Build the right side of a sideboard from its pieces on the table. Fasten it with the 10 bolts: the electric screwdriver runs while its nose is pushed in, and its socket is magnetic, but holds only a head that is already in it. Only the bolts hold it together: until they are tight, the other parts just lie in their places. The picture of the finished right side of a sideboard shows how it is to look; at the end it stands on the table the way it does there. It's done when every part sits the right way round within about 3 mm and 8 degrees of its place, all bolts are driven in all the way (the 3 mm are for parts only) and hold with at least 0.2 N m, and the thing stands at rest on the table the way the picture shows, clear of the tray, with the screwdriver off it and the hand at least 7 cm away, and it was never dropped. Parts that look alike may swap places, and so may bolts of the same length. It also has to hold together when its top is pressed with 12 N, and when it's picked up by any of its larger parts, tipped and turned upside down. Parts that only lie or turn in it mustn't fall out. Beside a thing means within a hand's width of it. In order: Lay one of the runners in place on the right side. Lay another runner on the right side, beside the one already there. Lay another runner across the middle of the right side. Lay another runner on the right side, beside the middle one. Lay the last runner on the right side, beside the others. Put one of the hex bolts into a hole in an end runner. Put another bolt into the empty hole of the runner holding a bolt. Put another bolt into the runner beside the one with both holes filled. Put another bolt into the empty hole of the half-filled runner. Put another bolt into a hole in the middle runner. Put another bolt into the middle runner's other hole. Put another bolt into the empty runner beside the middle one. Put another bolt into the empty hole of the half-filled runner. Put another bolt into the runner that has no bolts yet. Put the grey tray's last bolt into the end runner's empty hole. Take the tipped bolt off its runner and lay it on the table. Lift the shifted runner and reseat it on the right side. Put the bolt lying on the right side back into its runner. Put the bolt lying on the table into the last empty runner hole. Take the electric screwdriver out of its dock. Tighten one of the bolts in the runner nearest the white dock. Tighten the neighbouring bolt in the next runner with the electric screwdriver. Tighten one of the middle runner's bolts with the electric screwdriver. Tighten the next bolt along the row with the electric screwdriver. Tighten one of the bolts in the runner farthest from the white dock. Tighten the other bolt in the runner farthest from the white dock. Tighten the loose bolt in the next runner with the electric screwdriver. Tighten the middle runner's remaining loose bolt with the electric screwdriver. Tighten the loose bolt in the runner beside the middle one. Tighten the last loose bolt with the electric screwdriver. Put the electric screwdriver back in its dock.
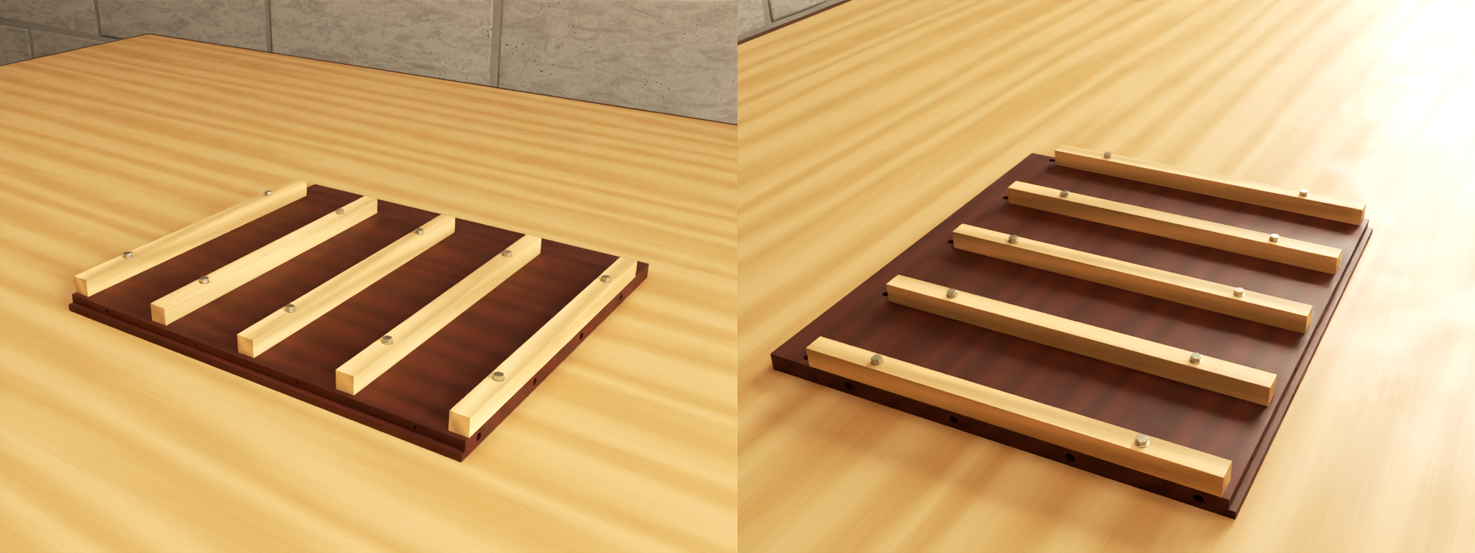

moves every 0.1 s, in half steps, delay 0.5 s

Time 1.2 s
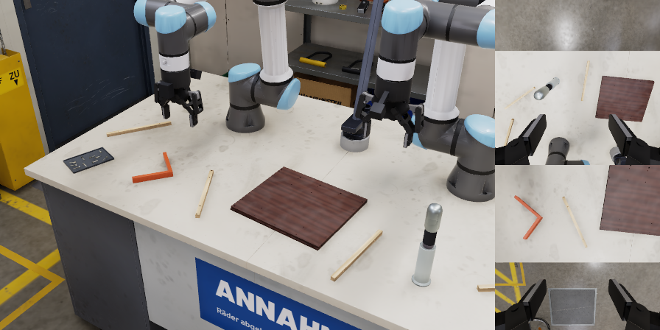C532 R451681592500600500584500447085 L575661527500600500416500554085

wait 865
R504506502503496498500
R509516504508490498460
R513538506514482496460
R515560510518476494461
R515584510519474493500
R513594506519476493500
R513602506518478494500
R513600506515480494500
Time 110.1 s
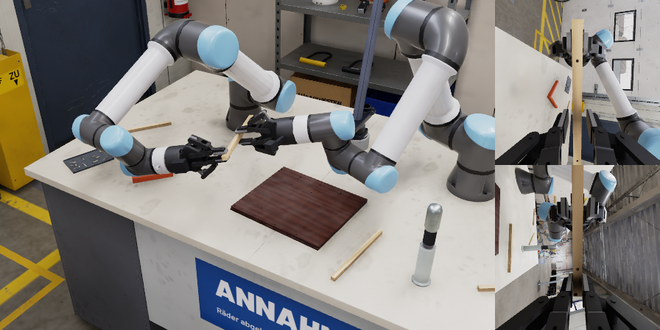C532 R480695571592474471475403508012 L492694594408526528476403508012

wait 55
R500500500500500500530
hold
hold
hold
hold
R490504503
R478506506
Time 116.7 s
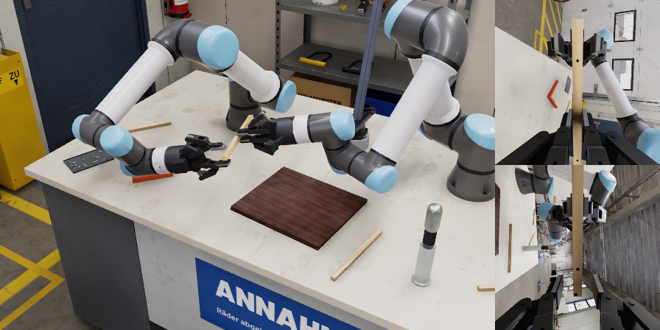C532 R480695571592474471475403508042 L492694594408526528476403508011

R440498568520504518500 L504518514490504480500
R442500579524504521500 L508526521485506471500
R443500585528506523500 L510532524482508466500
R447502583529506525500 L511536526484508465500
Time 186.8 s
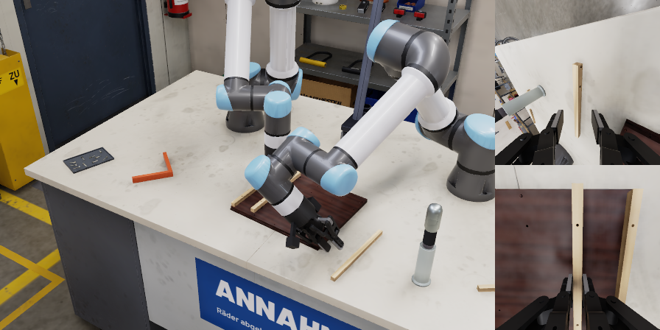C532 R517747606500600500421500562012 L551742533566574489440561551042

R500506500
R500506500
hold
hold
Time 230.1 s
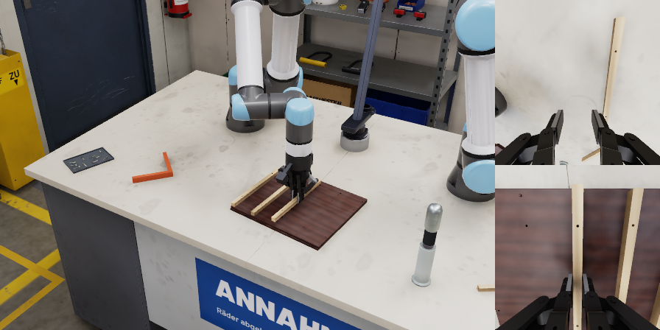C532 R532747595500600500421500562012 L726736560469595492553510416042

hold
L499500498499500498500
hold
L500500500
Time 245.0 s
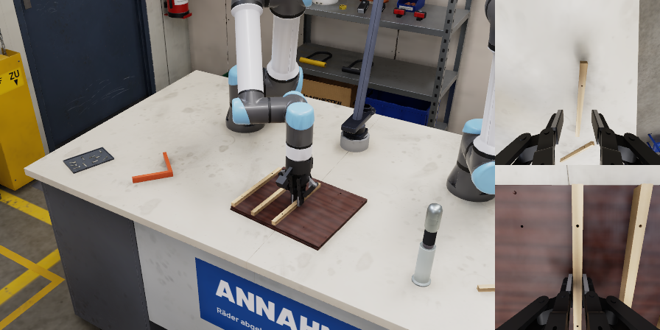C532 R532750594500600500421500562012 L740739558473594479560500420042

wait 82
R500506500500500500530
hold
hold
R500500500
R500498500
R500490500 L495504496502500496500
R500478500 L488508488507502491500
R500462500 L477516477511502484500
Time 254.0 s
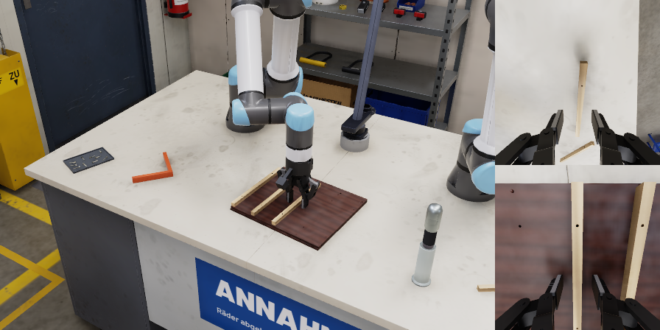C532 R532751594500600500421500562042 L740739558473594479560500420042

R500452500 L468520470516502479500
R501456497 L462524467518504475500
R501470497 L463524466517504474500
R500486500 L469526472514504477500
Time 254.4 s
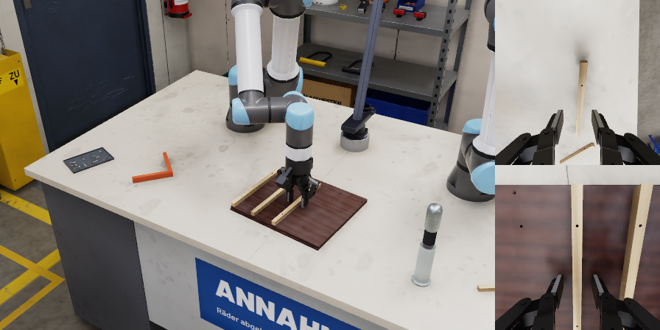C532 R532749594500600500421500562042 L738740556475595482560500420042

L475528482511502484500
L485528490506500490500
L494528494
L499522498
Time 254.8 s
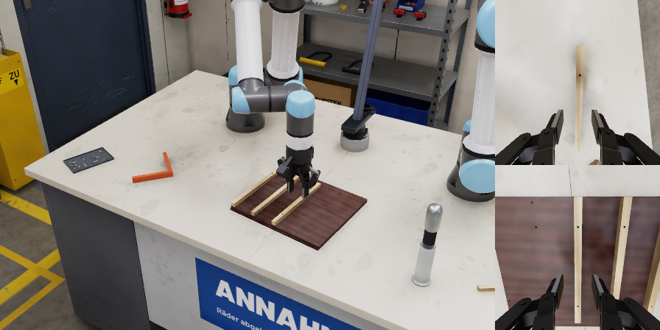C532 R532740594500600500421500562042 L731745550492599494558500418042

L498516501
hold
L500502500
hold
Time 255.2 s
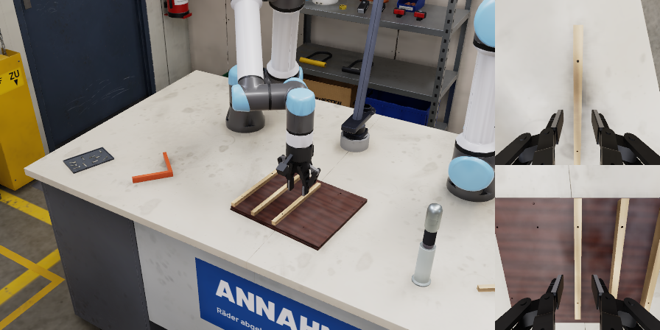C532 R532739594500600500421500562042 L728751547500600500557500418042

L500500500500502500460
L500500500500502500460
L500500500500500500460
hold
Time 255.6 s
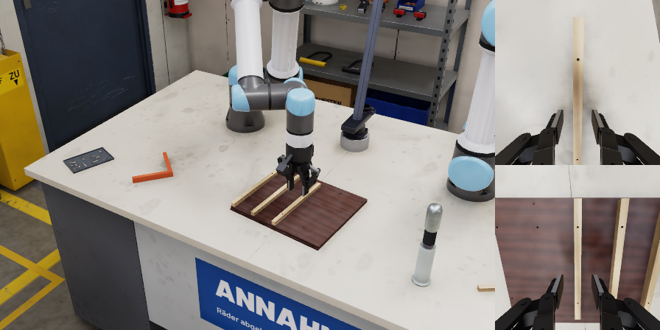C532 R532739594500600500421500562042 L727753547500600500557500418042

hold
hold
hold
hold
hold
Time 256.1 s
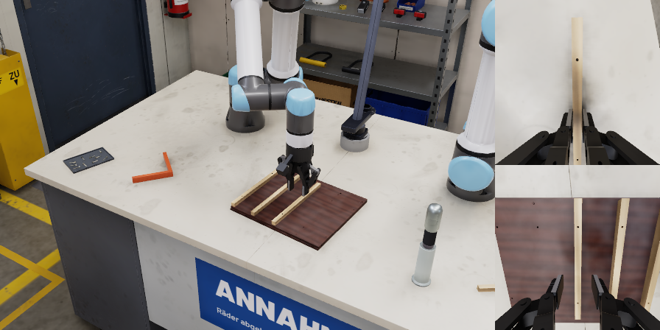C532 R532739594500600500421500562042 L727753547500600500557500418011

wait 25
R504494502497500495500 L501486502
R508486505492500491500 L498466501
R511474510485500483500 L487446501498506501500
R514464512481500476500 L470434501498512504500
R520460514478500471500 L449440505494522506500
R522460517478500471500 L432454508492530507500
R522460517478498471500 L424462506491534508500
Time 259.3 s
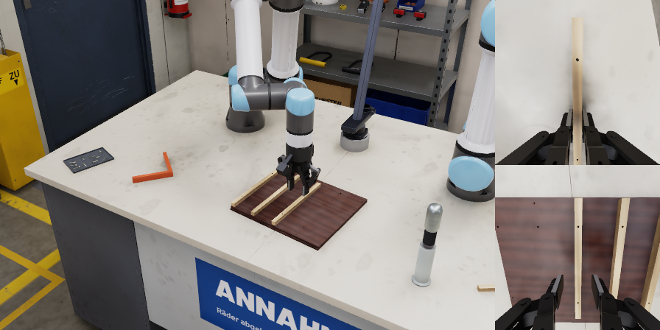C532 R533739595503600498421503562042 L728751547500600499557500418011

R522460517477498469500 L420466499490536511500
R522460517479500468500 L421468493491536512500
R522462517479500468500 L422470490493536511500
R521464516477500469500 L422472486490536511500
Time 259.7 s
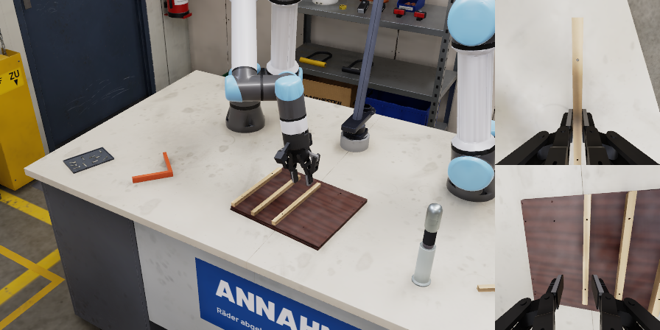C532 R536731597520597484424526560042 L719738548498600496546497411011

R519464517477500469500 L420474483488536512500
R518462515477498469500 L417474482490536511500
R520464514477498469500 L416474480490536511500
R520464514478500467500 L411476479488536512500
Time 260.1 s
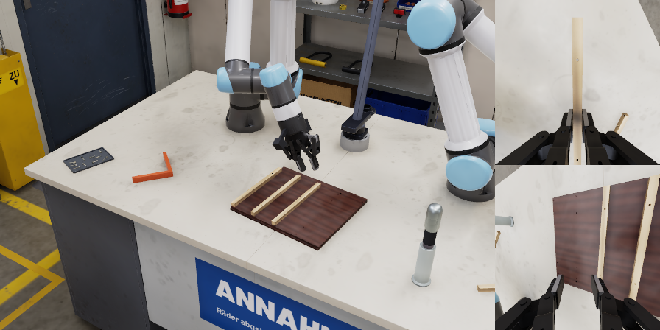C532 R541722601540586468432551553042 L702731547490599490522493403011

R522464513478500467500 L408478478489536513500
R523464514477498469500 L402478479489536513500
R523466514477498469500 L398480484488536512500
R520468514477498469500 L397480491488534512500
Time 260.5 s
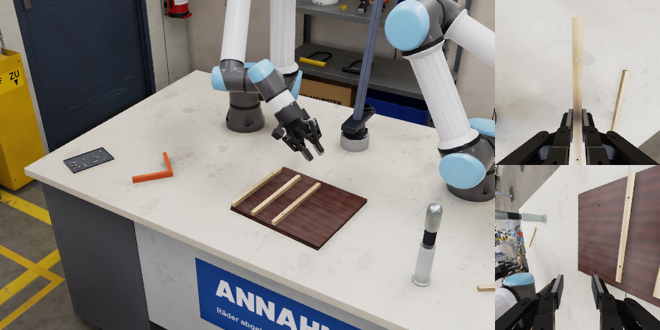C532 R545714605557568455446573541042 L685725544480597487496486401011

R519470512477498469500 L396480497491534512500
R519472512480498470500 L395480507491534512500
R518476515481498472500 L395482518489532513500
R515478514480498475500 L395480530488532512500
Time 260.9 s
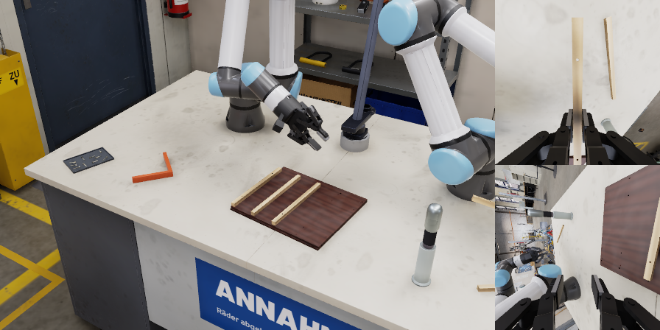C532 R550705608570546445464589528042 L664720540469594486471477407011

R514480512480498475500 L398480540488532512500
R511486507485498479500 L402480547489534513500
R509492504491496485500 L406482554489536513500
R505496501494496490500 L416482559489536513500
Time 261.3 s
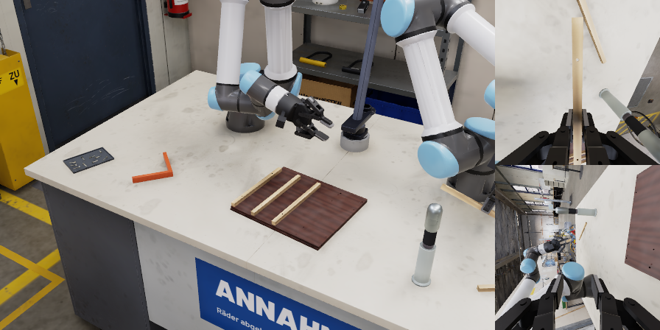C532 R554699611577522440483598513042 L641716540460591489451468419011

L423480562489534513500
L433476563489534513500
L441476565489536513500
R500500500500500500500 L447476564489536513500
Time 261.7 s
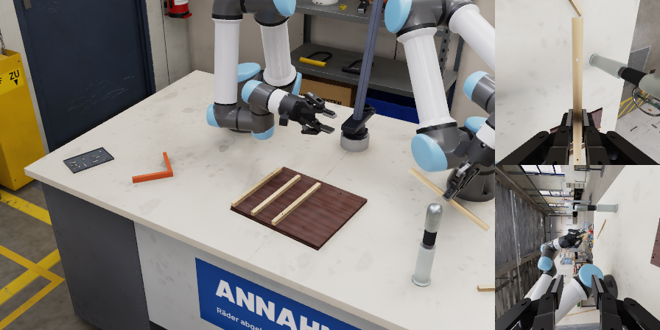C532 R557695614579504439497600502042 L620711549451587492435458436011

L448476561489536513500
L448474557488536512500
L446474553488536512500
L444472550488536514500
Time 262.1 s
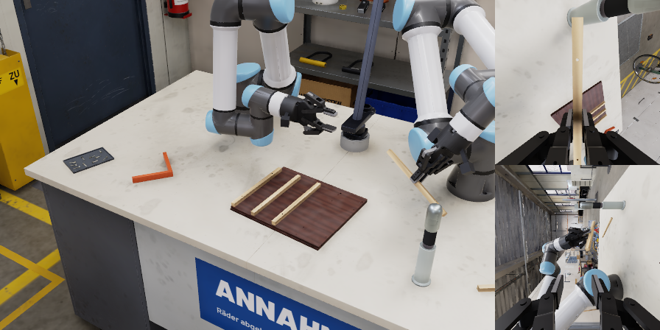C532 R557694614580500440500600500042 L604707563442582499426447459011

L443474545488534514500
L437472542487532513500
L435474539487532513500
L442478532490526511500
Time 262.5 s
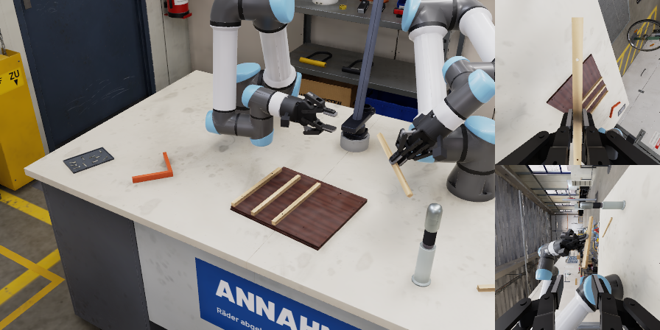C532 R557694614580500440500600500042 L593701576437577508423438484011

L458484523493516509500
L477490512496508505500
hold
hold
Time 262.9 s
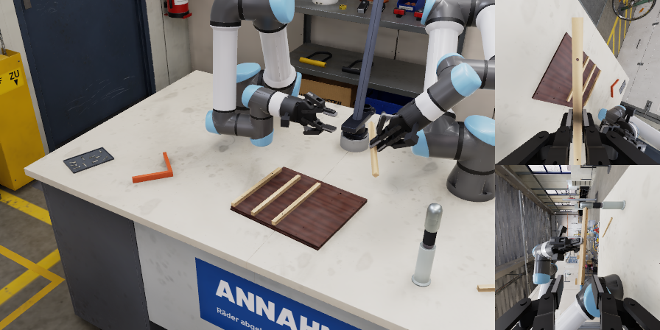C532 R557694614580500440500600500042 L580696586433573517428432510011

L500500500
hold
hold
hold
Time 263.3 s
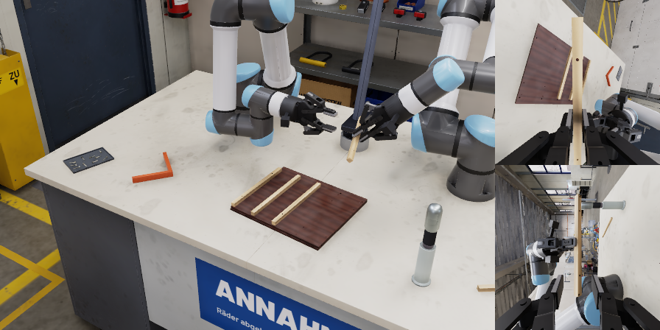C532 R557694614580500440500600500042 L572693590433571521432429521011

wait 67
R503494505 L500500500498502501500
R509484515 L497502499493506500500
R518470531 L495506499488512500500
R528456546 L493508497481520500500
R531450552 L491510496474526499500
R525460541 L491510496474526499500
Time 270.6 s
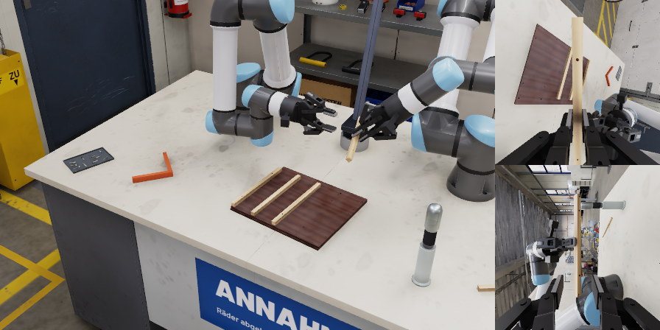C532 R558694615580500440500600500042 L572693590432570521433429522011

R515474526 L489512497474528499500
L490514499474528499500
R501498502 L492514498474528499500
L492514498475528501500
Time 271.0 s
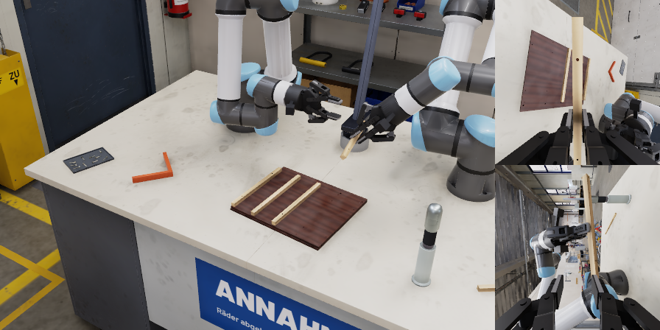C532 R563685623580500440500600500042 L571694590436574521437434540011

L492514498477528500500
L491514496476530498500
L491514496476530498500
L492514498477530497500
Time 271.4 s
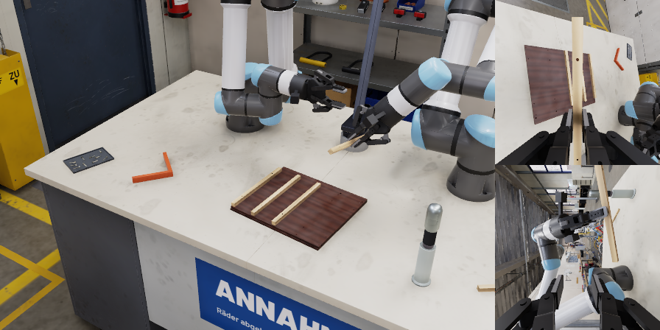C532 R565682627580500439500600500042 L568697589440578519448444565011

L492514498478530499500
L492514498478530499500
L489514497478532499500
L491514496478530499500
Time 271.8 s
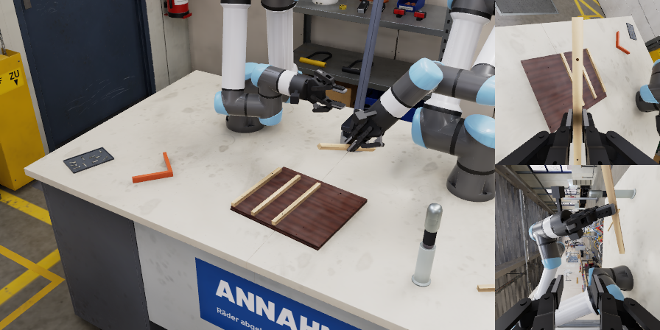C532 R565682627580500440500600500042 L567700589445582518465458584011

L492516498480530498500
L492516498479532496500
L492516498479534496500
L492516498480532498500
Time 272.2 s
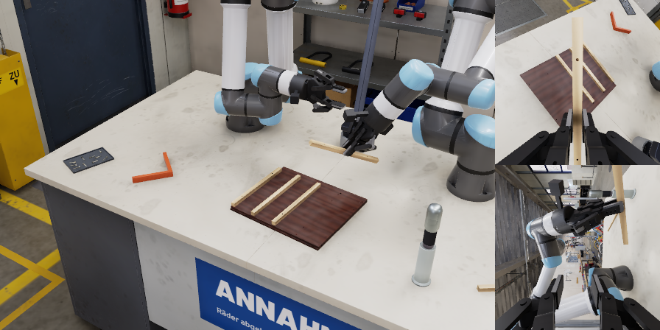C532 R565682627580500439500600500042 L564704588450585516487474596011

L492516498483532499500
L490518499482534497500
L490518499482534497500
L490518499484534496500
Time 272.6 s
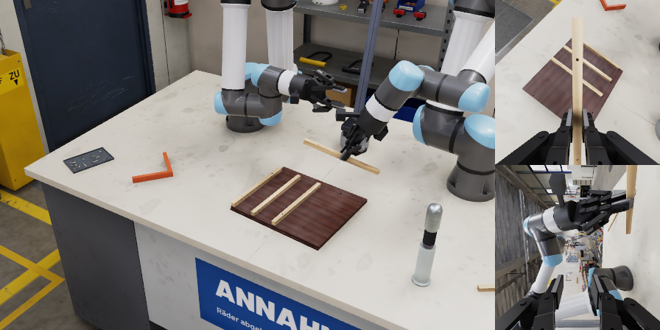C532 R565682627580500439500600500042 L563707588456589514511489599011

L491516496485532498500
L491516496485534498500
L490518499484534496500
L490518499484534496500
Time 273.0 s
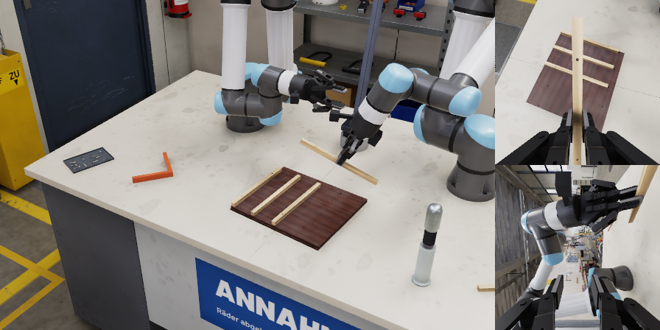C532 R565682627580500439500600500042 L561711587461591513536502593011

L491518496486534497500
L491516496486536497500
L489518497486536497500
L489518497488536495500
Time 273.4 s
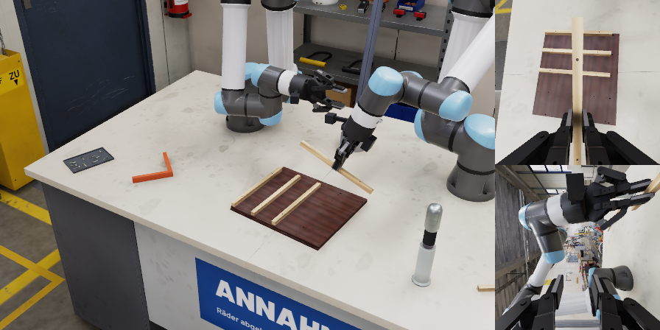C532 R565682627580500439500600500042 L558715587467594511559511580011

L489518497488536495500
L489518497488534495500
L491520496488534495500
L492518498490536494500
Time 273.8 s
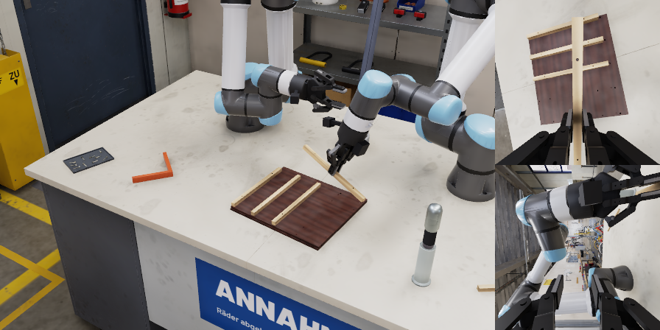C532 R565682627580500439500600500042 L556719586472596509578517560011

L492518498490536494500
L490520499490536494500
L489520497490536494500
L491520496491536493500
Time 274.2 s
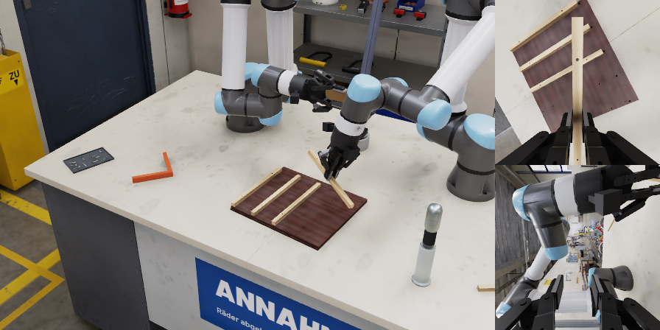C532 R565682627580500439500600500042 L554723585478597507592518535011

L492520498493538492500
L493522500494538494500
L492522498494536494500
L491522496494536494500
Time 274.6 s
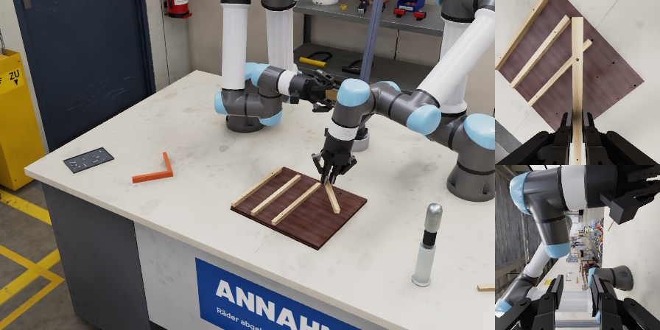C532 R565682627580500439500600500042 L552727585485599505599515507011

L491522496493538492500
L492522498493538492500
L492524498496536493500
L491526496497532495500
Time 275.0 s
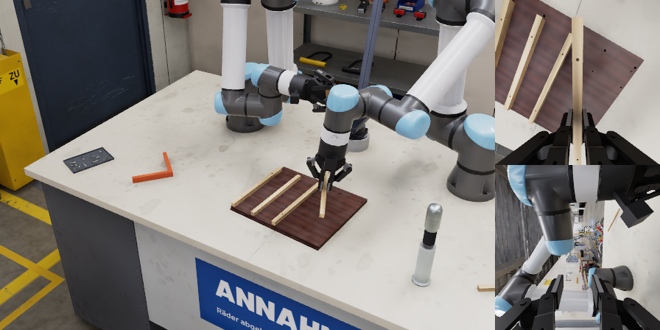C532 R565682627580500439500600500042 L550732584491600504597510478011

L492530498497526495500
L495536499498518497500
L497536499499510498500
L500528500
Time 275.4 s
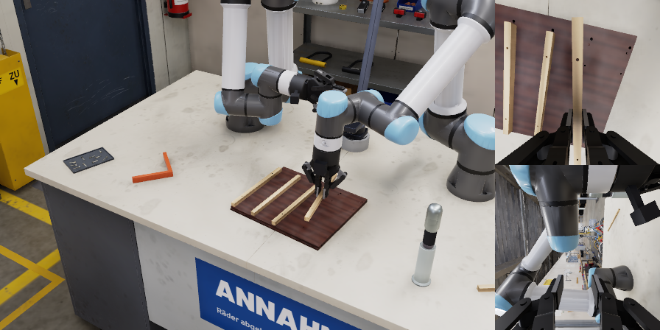C532 R565682627580500439500600500042 L548737583497600501587503451011

L502516499
L503508501
hold
L500500500
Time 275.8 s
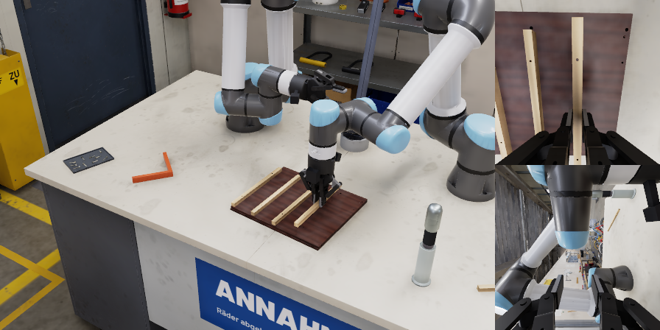C532 R565682627580500439500600500042 L547745583501600500579500439011

hold
hold
hold
hold
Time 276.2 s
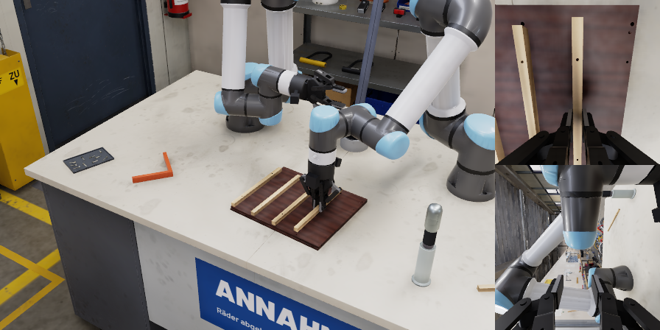C532 R565682627580500440500600500042 L547747583500600500579500439011

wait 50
L500502500
L499504498
L499508498
L499512498
L499512498
L500508500
L500506500
L500508500
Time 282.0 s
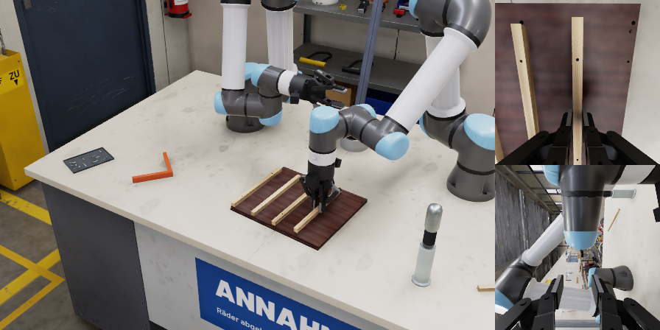C532 R565682627580500440500600500042 L547748583500600500579500439011

hold
L499508498
hold
hold
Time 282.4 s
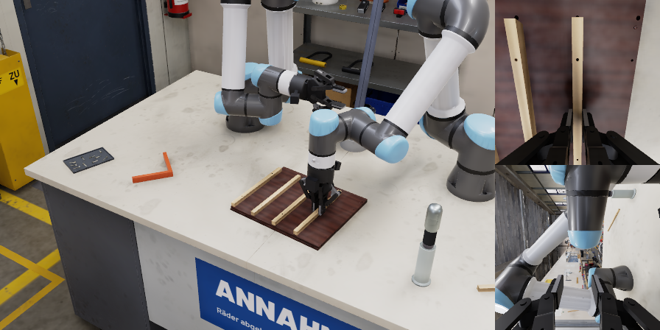C532 R565682627580500440500600500042 L547750583500600500579500438011

L500508500
hold
hold
hold
hold
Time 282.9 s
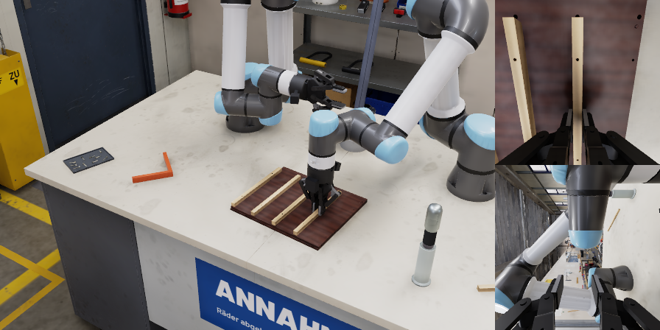C532 R565682627580500440500600500042 L547750583500600500579500438011

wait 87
L500508500500500500530
hold
L500506500
hold
L500498500
L500486500
L500472500
L503456498500498500500
L509450499500494500500
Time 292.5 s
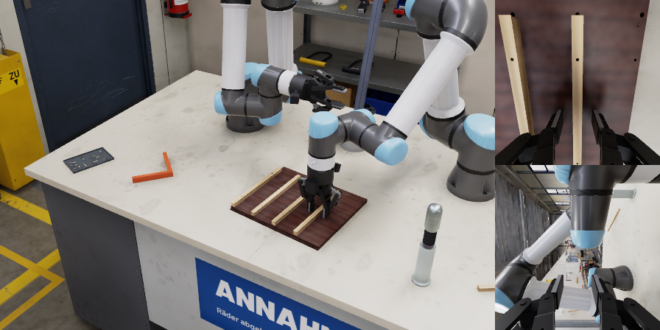C532 R565682627580500440500600500042 L547751583500600500579500438042

L526456501498484501500
L542472500498474501500
L552482497498468501500
L556484492497464502500
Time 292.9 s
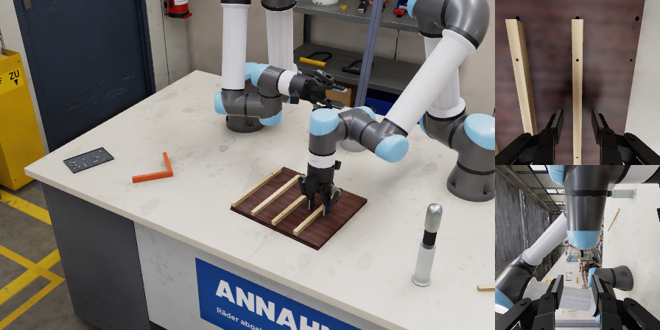C532 R565682627580500440500600500042 L547747583500600500579500439042

L556486488497462502500
L555484486496462500500
L554482482495462499500
L552482481493464500500
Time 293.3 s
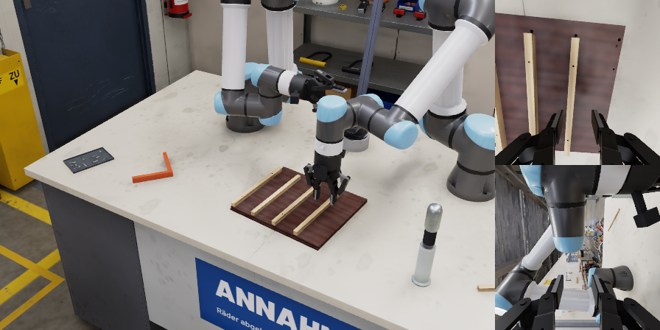C532 R565682627580500440500600500042 L554739582499600499587500451042

L552482478493464500500
L552480474493462500500
L550480470490464499500
L552478469489464497500
